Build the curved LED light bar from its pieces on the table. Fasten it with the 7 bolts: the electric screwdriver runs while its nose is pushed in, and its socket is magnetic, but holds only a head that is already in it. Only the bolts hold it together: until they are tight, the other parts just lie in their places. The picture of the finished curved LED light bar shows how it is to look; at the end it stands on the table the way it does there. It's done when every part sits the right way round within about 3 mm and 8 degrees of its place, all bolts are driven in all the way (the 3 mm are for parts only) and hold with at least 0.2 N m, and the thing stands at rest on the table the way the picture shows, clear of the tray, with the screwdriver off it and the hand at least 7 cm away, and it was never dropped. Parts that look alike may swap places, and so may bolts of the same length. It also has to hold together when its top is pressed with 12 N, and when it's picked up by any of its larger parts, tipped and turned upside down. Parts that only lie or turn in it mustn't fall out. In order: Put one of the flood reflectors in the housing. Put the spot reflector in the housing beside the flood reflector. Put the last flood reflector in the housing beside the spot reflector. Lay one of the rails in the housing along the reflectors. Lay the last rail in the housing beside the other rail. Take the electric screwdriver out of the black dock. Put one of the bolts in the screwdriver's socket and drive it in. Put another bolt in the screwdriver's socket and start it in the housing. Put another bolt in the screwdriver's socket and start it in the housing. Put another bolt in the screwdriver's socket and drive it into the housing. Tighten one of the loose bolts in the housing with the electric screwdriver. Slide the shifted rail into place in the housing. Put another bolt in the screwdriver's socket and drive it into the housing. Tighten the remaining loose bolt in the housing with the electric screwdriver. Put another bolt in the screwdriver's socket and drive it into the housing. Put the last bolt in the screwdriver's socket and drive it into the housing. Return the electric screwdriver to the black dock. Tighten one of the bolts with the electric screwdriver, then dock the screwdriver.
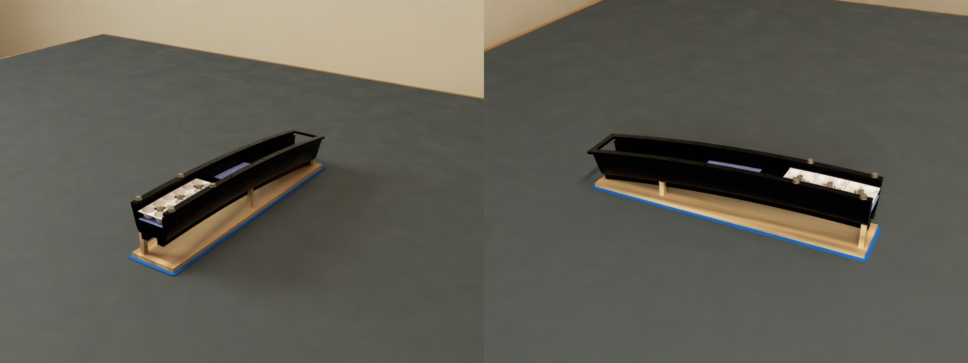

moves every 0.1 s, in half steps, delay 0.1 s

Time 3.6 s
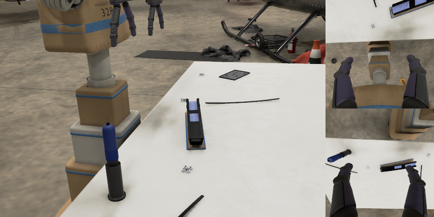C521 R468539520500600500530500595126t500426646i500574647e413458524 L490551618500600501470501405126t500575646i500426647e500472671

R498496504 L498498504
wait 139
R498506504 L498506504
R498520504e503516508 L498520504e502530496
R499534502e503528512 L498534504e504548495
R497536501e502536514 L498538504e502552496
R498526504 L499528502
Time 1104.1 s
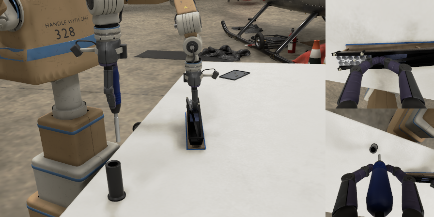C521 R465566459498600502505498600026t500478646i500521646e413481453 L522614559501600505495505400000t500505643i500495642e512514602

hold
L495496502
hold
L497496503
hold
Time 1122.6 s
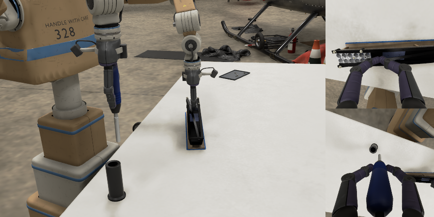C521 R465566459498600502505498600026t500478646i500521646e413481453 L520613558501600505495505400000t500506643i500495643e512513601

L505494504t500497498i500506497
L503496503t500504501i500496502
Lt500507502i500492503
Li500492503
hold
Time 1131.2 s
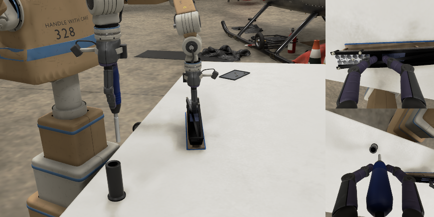C521 R465566459498600502505498600026t500478646i500521646e413481453 L521614558501600505495505400010t500514646i500487647e512514600

hold
hold
hold
Lt500501500
hold
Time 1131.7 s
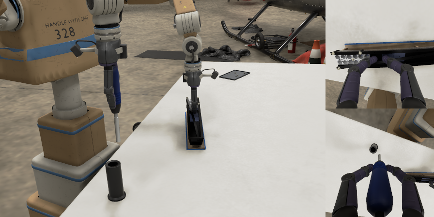C521 R465566459498600502505498600026t500478646i500521646e413481453 L521614558501600505495505400011t500514646i500487647e512514600

hold
hold
hold
hold
hold
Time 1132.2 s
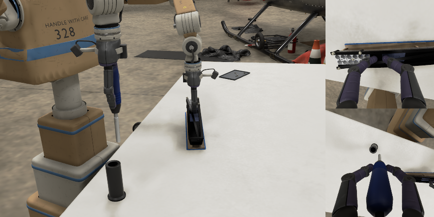C521 R465566459498600502505498600026t500478646i500521646e413481453 L521614558501600505495505400011t500514646i500487647e512514600

hold
hold
hold
hold
hold
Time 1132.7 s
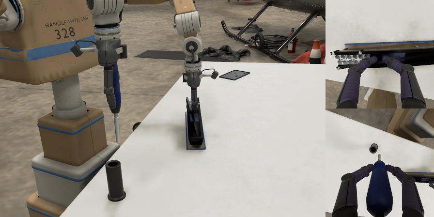C521 R465566459498600502505498600026t500478646i500521646e413481453 L521614558501600505495505400011t500514646i500487647e512514600

hold
hold
hold
hold
hold
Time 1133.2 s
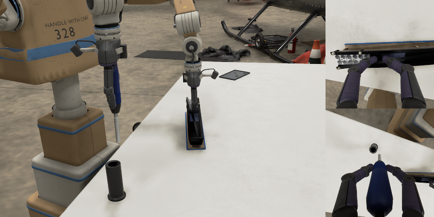C521 R465566459498600502505498600026t500478646i500521646e413481453 L521614558501600505495505400011t500514646i500487647e512514600

hold
hold
Rt500516494
Lt500499500
Lt500499500
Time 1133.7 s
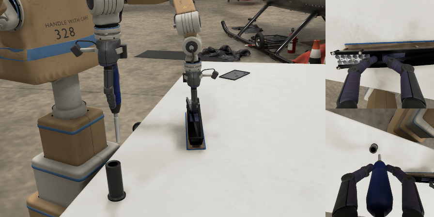C521 R465566459498600502505498600026t500478646i500521646e413481453 L521614558501600505495505400011t500514646i500487647e512514600

Lt500499500
Lt500501500
Lt500501500
hold
hold
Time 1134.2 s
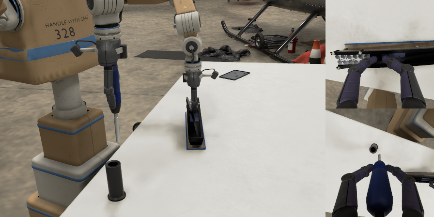C521 R465566459498600502505498600026t500478646i500521646e413481453 L521614558501600505495506400010t500514646i500487647e512514600

hold
hold
hold
hold
hold
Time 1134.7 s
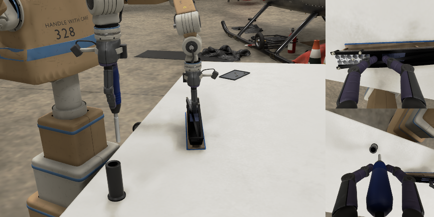C521 R465566459498600502505498600026t500478646i500521646e413481453 L521614558501600505495505400010t500514646i500487647e512514600

hold
hold
hold
hold
Lt500501501
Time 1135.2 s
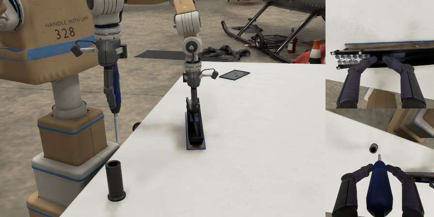C521 R465566459498600502505498600026t500478646i500521646e413481453 L521614558501600505495505400010t500514646i500487647e512514600

hold
hold
hold
hold
Lt500501500
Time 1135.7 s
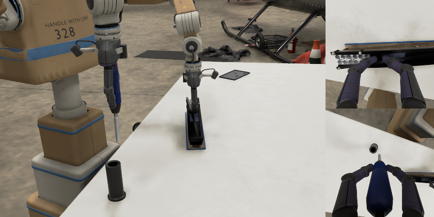C521 R465566459498600502505498600026t500478646i500521646e413481453 L521614558501600505495505400011t500514646i500487647e512514600

hold
hold
hold
hold
hold
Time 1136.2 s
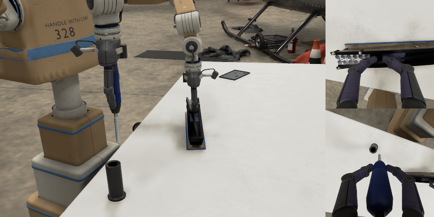C521 R465566459498600502505498600026t500478646i500521646e413481453 L521614558501600505495505400011t500514646i500487647e512514600

hold
hold
hold
hold
hold
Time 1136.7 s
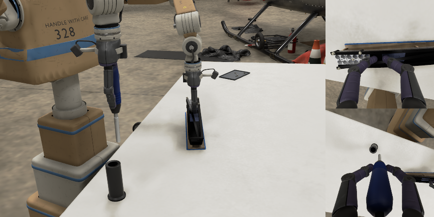C521 R465566459498600502505498600026t500478646i500521646e413481453 L521614558501600505495505400011t500514646i500487647e512514600

hold
hold
hold
hold
hold
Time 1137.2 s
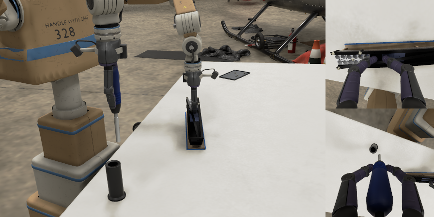C521 R465566459498600502505498600026t500478646i500521646e413481453 L521614558501600505495505400011t500514646i500487647e512514600

hold
hold
hold
hold
Lt500500499
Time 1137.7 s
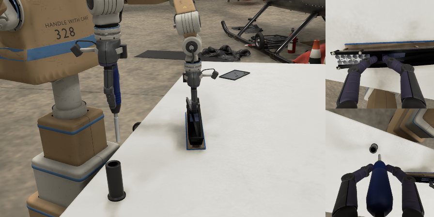C521 R465566459498600502505498600026t500478646i500521646e413481453 L521614558501600505495505400011t500514646i500487647e512514600

hold
hold
Lt500500501
hold
hold
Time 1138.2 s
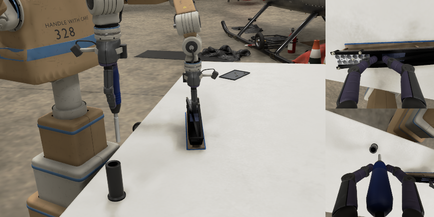C521 R465566459498600502505498600026t500478646i500521646e413481453 L521614558501600505495505400010t500514646i500487647e512514600

hold
hold
hold
hold
L498496504
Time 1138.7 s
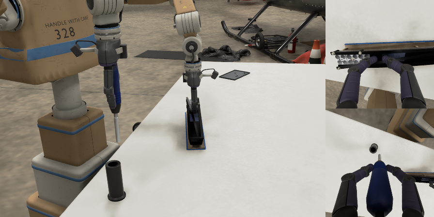C521 R465566459498600502505498600026t500478646i500521646e413481453 L521614558501600505495505400010t500514646i500487647e512514600

L501492503
L501488503
L501482503
L499474502t500505500i500495500
L497464501
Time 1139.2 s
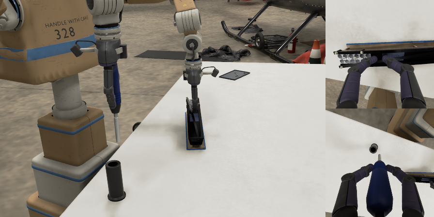C521 R465566459498600502505498600026t500478646i500521646e413481453 L521611558501600505495506400011t500514646i500487647e512513600

L499464508498500504500t500510500i500489500
L501470522499498508500t500514500i500485500
L501480536499498513500t500509500i500490500
L501490547499500517500t500516500i500483500
L502498554498500519500t500508500i500492500
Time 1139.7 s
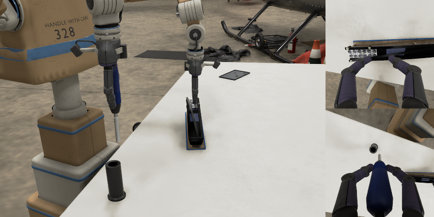C521 R465566459498600502505498600026t500478646i500521646e413481453 L522605563495600504496504400042t500530646i500471647e513508606

L503502556498500519500t500516500i500483500
L503504556498500519500t500507500i500492500
L504502554497500521500t500516500i500483500
L503506547499498517500t500508499i500492499
L499514530500498511500t500517499i500483499
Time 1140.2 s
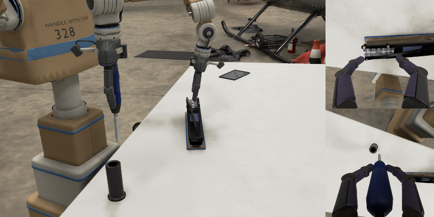C521 R465566460498600502505498600026t500478646i500521646e413481453 L523606576478597502495501400083t500551647i500451647e516510618

L499518513t500522500i500477500
L498516504t500518500i500480500
L497514501
L497510501t500503499
Lt500501500
